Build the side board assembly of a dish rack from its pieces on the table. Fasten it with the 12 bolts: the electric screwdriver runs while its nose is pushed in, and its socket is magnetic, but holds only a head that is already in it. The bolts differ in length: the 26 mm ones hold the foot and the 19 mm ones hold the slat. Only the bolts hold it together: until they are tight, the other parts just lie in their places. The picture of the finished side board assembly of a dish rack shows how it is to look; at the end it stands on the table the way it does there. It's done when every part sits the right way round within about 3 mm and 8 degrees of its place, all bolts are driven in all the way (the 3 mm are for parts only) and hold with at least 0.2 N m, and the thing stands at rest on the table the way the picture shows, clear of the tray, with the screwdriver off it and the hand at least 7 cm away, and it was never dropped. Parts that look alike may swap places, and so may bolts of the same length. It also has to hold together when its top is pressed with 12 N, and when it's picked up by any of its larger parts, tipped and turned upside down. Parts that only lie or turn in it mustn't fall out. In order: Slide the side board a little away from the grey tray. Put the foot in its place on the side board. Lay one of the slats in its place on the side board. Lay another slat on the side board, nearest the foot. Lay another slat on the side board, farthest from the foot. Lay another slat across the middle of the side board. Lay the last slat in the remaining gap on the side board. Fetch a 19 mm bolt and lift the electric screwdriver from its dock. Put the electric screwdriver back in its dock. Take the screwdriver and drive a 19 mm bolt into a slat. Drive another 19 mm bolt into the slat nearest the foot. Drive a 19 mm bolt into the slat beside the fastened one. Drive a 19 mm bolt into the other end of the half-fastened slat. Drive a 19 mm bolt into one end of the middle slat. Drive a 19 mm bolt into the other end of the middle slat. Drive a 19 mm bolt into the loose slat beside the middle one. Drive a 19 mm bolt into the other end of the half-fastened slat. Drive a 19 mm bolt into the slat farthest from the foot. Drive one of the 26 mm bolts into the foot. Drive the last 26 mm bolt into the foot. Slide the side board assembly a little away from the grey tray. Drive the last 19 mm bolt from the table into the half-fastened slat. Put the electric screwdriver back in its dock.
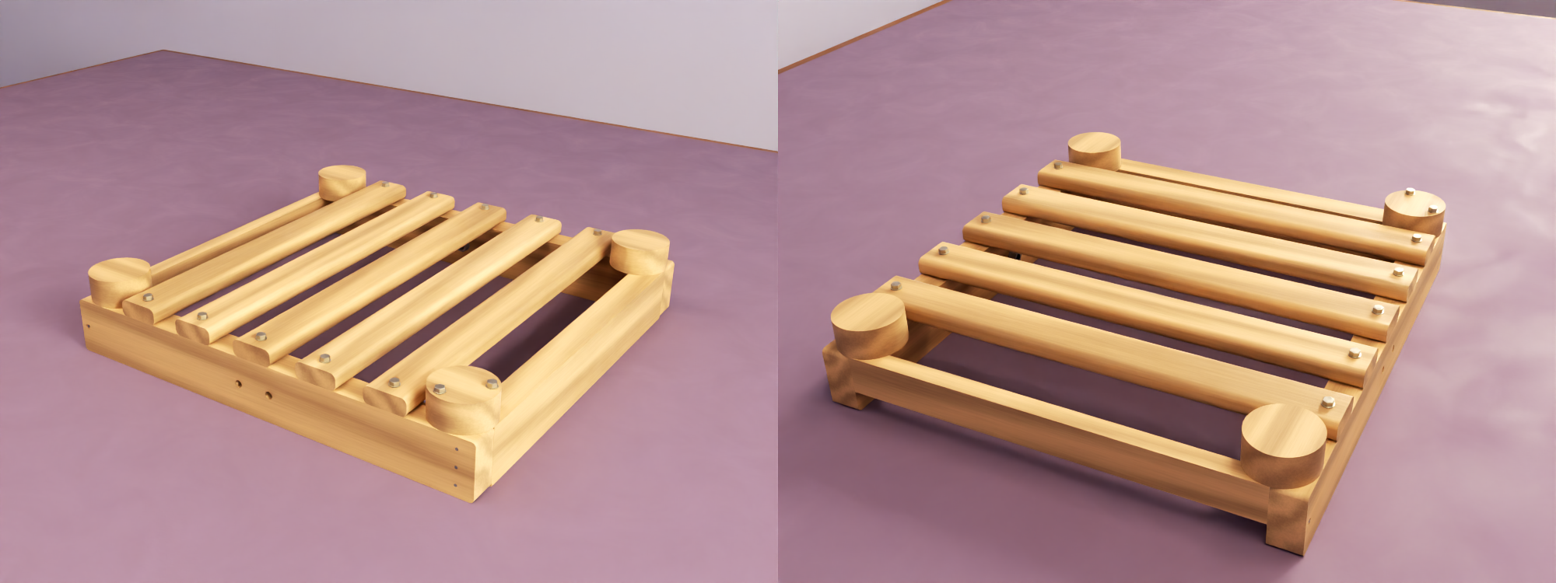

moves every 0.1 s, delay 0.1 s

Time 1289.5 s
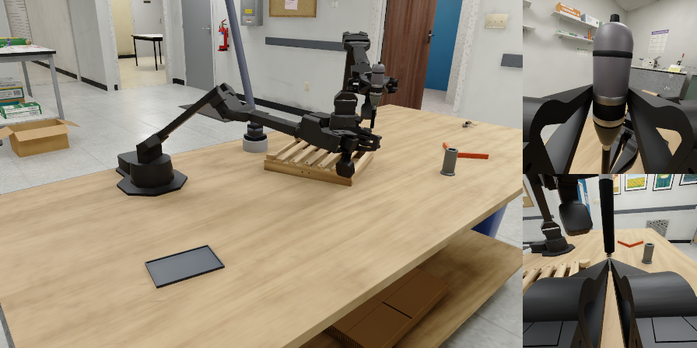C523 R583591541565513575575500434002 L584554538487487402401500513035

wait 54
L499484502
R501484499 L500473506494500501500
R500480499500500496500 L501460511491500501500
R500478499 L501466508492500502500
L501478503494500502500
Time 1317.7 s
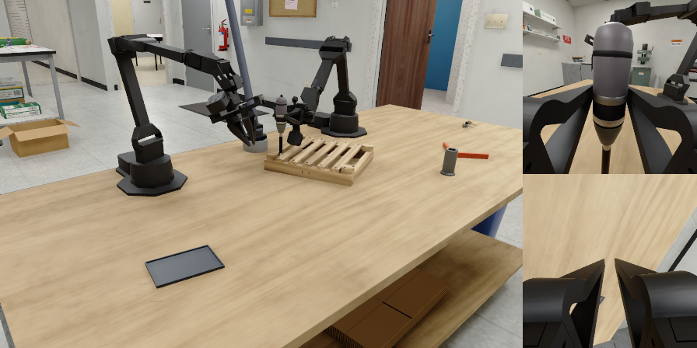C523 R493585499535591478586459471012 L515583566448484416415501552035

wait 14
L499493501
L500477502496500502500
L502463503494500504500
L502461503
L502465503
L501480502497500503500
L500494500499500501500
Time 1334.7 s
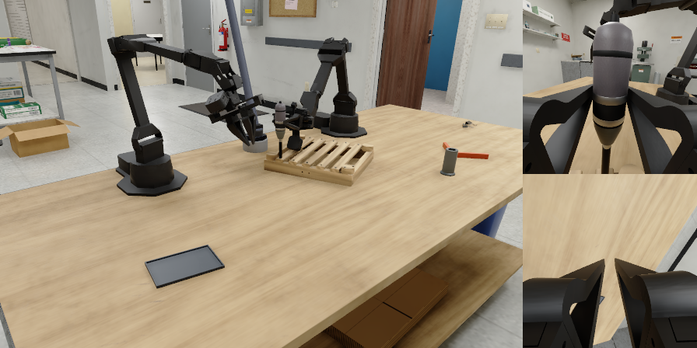C523 R492585499535591478586459471012 L514588566447486416415503553035

hold
hold
L499509500
hold
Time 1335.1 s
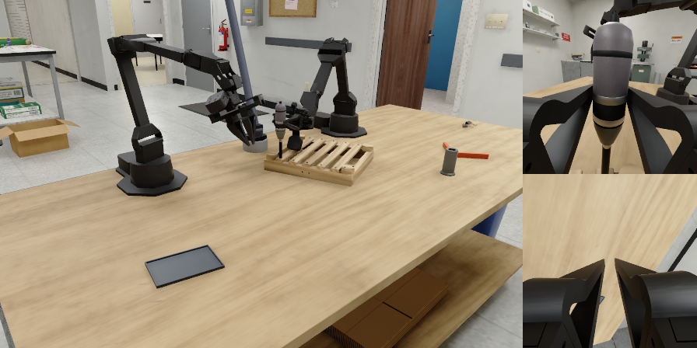C523 R492585499535591478586459471012 L515588566448486416415502553035

L499510500502500498500
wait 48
L500505500501500499500
L500495500499500501500
L501489499498500503500
L503488498499499505500
L506489496501498508500
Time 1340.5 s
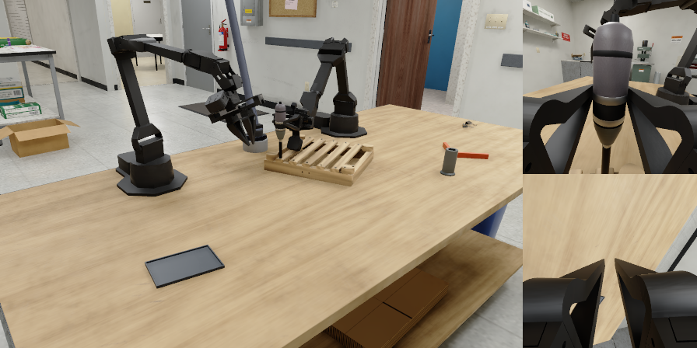C523 R492585499535591477586459471012 L514588566448486416415502553035

L510490492503498511500
L513490489506498514500
L516492487508498517500
L517493485510498519500
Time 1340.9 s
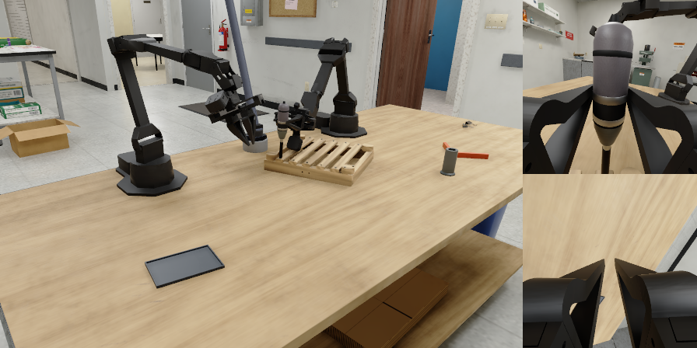C523 R492585499535591477586459471012 L518588564451485414414491551035

L518493484510499520500
L517487484509500521500
L515471487506500520500
L513457490501500517500
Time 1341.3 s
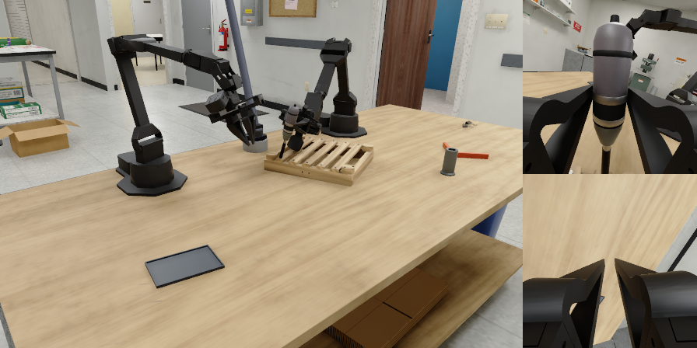C523 R492585499535591477586459471012 L524589560455487412417469547035

L510447494
L512441498494499508500
L524439499492496504500
L539441498491493501500
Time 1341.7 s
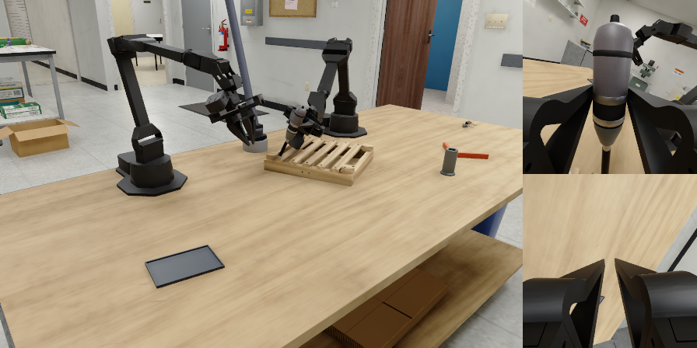C523 R492585499535591477586459471012 L527586558456487411420459545035

L555447497491490499500
L566452496491487497500
L572454497491485496500
L575456498492485496500
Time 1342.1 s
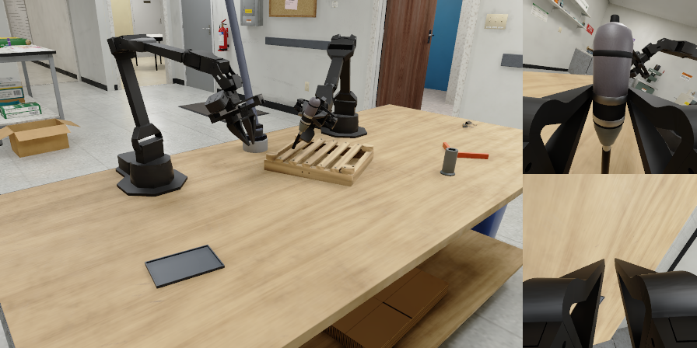C523 R492585499535591477586459471012 L542579556465486407415464538035

L577458498492484496500
L578460499492484495500
L577463501492484495500
L577466502492484494500
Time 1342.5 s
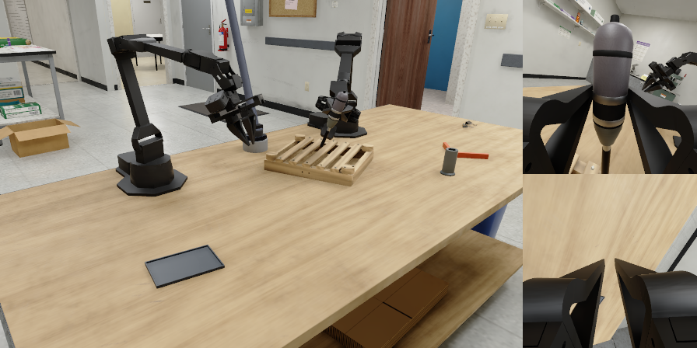C523 R492585499535591477586459471012 L564576555479486403407471524035

L578469503493484494500
L578470504492483494500
L578469505492483494500
L577471506492483494500
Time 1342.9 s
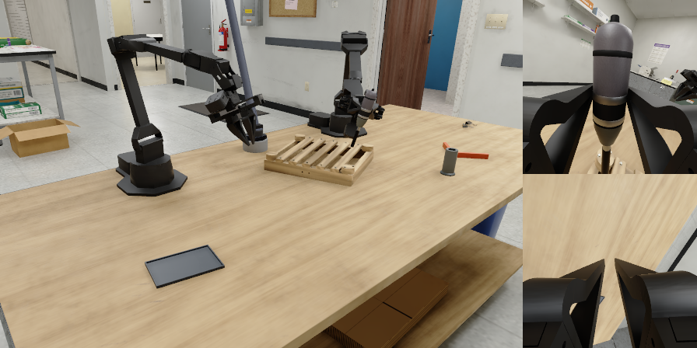C523 R492585499536591477586459471012 L588575554495486401403478508035

L578475506494483493500
L578479506495483493500
L578483506497483493500
L578484506498483493500
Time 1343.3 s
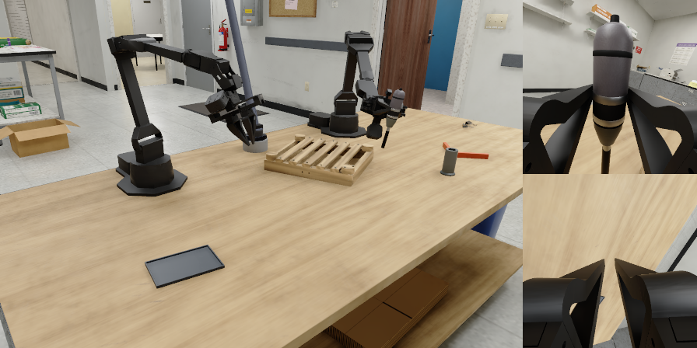C523 R492585499536591477586459471012 L611575555512486402402485490035

L577482506498483493500
L576480507498483493500
L577479509498484492500
L576480510498484492500
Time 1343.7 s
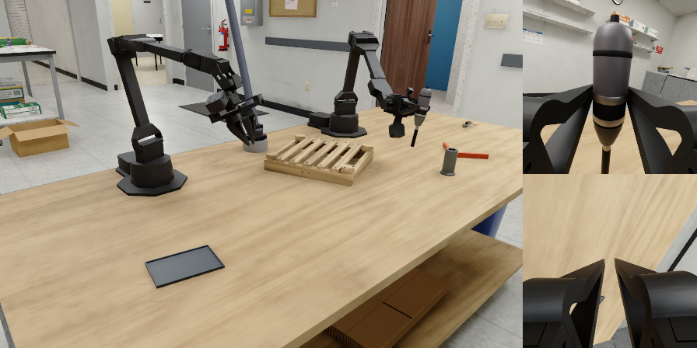C523 R492585499536591477586459471012 L637574559530486406405493471035

L573482511498485493500
L564486511498487493500
L549490509498490494500
L534493506497493495500
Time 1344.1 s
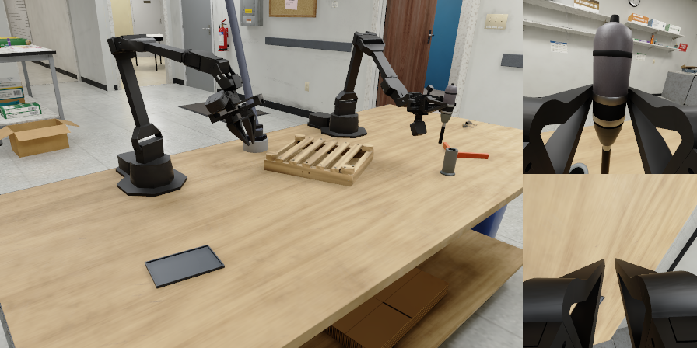C523 R492585499536591477586459471012 L655573562541485410409498458035

L518496503497496497500
L509496502
L504493501497499498500
hold
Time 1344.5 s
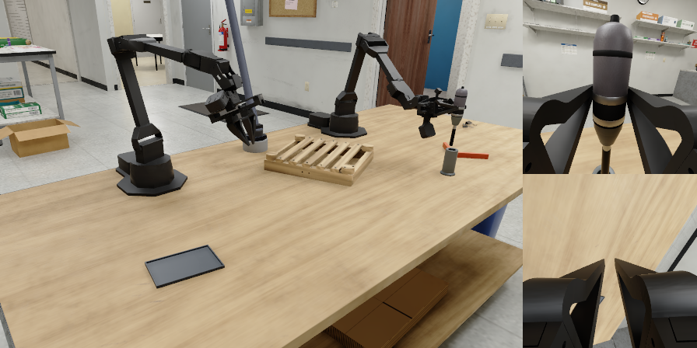C523 R492585499536591477586459471012 L660576563545485412411500455035

hold
hold
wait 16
L501488500496500498500
L500487500494500497500
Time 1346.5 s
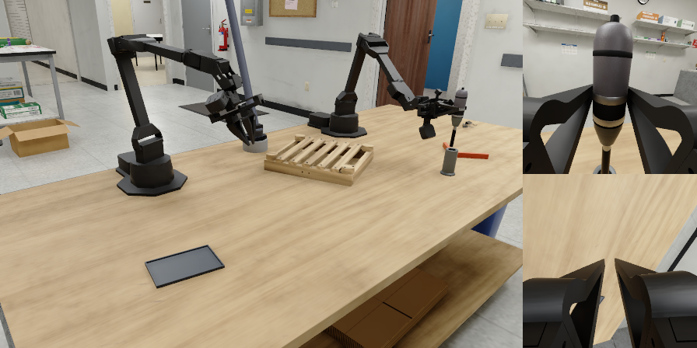C523 R492585499536591477586459471012 L661576563545485412411500454035

L500487500493500496500
hold
hold
hold
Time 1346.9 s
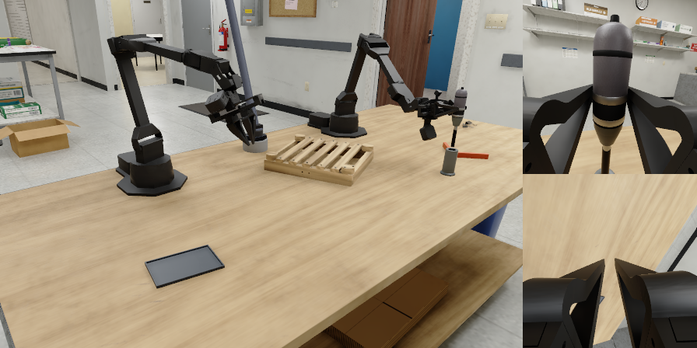C523 R492585499536591477586459471012 L661576563545481413411500454035

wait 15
L500490499
L500493499
L500501498498500499500
L499509498499500499500
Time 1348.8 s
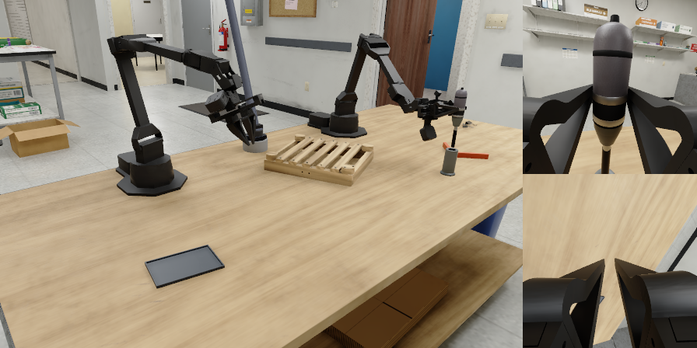C523 R492585499536591477586459471012 L661577563545481413411501454035

L499516498499500500500
L499521498
L499524498
L499525499
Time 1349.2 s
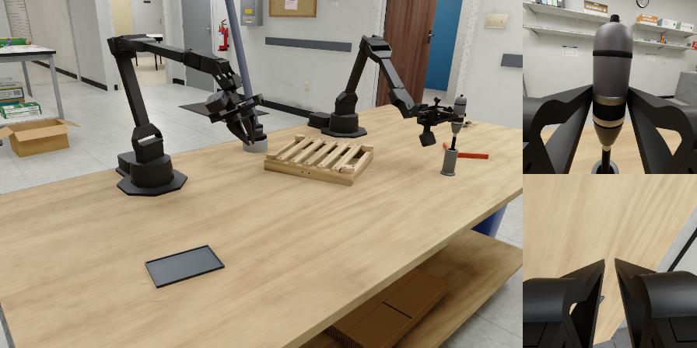C523 R492585499536591477586459471012 L661584563545483412411501454035

L499523499
L499519499498501500500
L499513499
L499507499
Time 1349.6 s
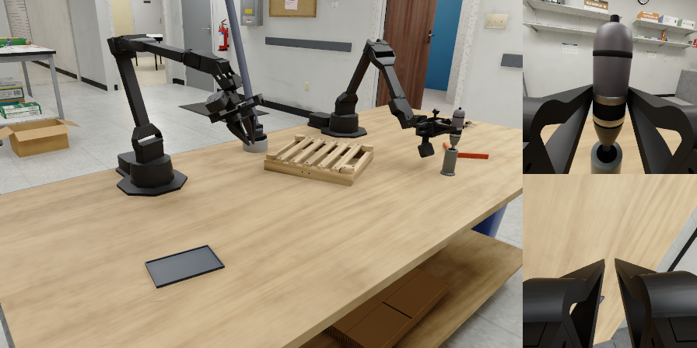C523 R492585499536591477586459471012 L661594562545483412411500454035

L500501499
L500498499497500498500
hold
hold
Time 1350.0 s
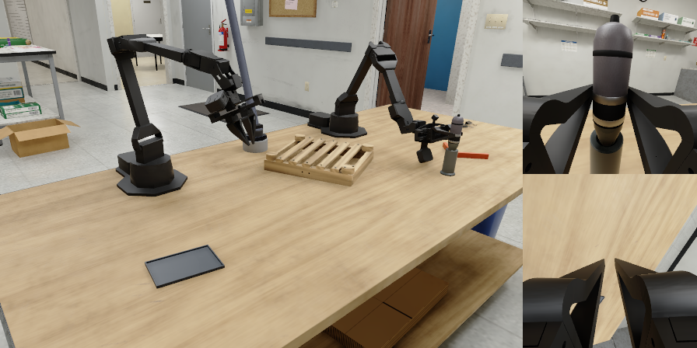C523 R492585499536591477586459471012 L661597562545483412411500454035

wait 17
L500494499
L501496499498500500500
L501497499
hold
hold
hold
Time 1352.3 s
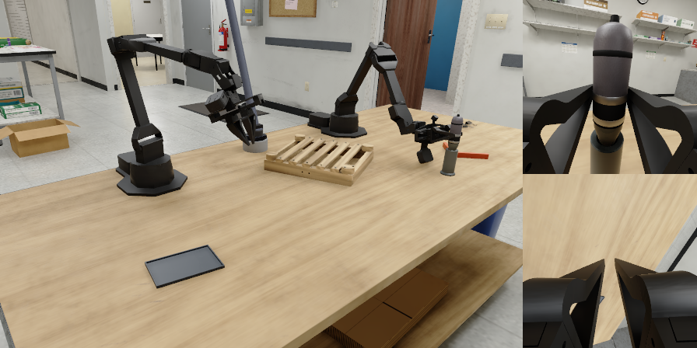C523 R492585499536591477586459471012 L661597563545482412411500454035

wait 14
L501496499499500499523
L501494499
L501492499498499499500
hold
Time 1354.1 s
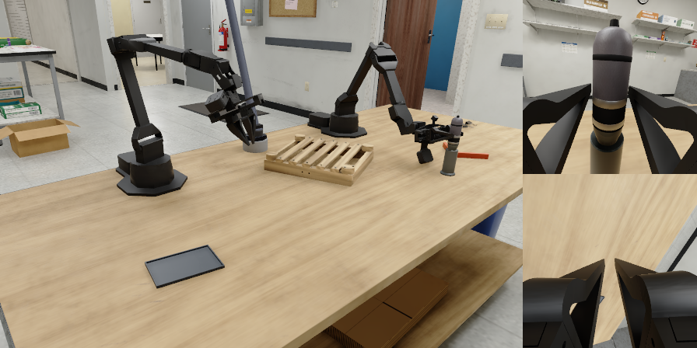C523 R492585499536591477586459471012 L661598563545482412411500454052

L501491499
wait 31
L499484502497500498500
L497475507495500497500
L493470515494500497500
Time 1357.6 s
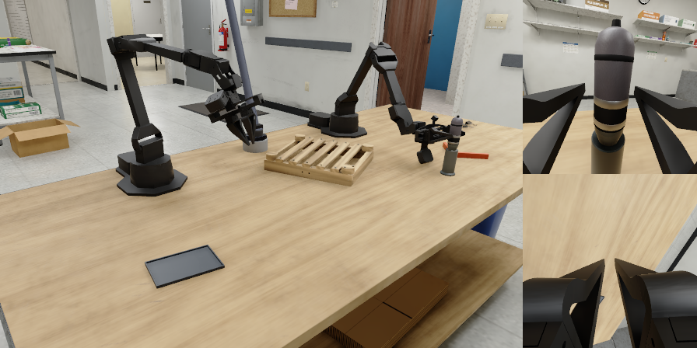C523 R492585499536591477586459471012 L661598563546482413411500454058

L489467522493500497500
L487461527
L485457530493500497500
L486451530
